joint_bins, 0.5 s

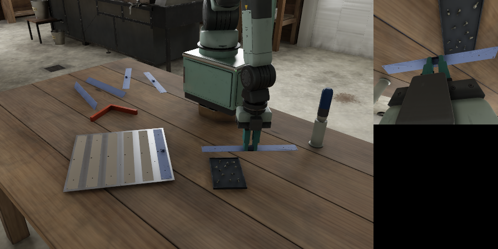R joints -51 48 4 120 -14 13 22, 231 295 67, 0 0 -100, 72 -69 0, 17. Camera 975 748 609, -63 -61 -48, -70 72 0

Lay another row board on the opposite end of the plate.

198 128 143 131 77 130 47 0
